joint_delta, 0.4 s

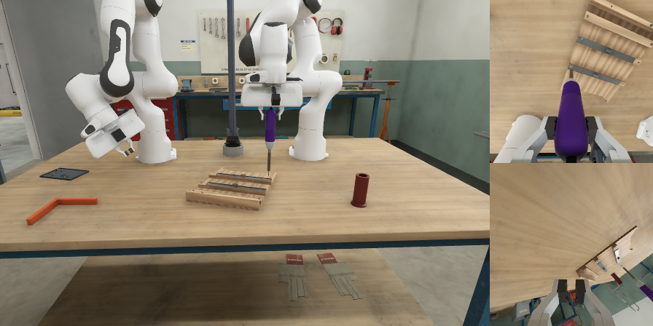R joints -6 -11 -6 167 46 41 -87, 361 -368 890, 0 50 -86, -57 71 41, 10. L joints -13 -27 48 151 27 51 14, 392 130 1014, 0 -1 -100, 0 -100 1, 33. Camera 1343 5 1186, -94 4 -33, 4 100 0

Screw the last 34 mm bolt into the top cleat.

R475497470510423476346501 L500499499499500502500467
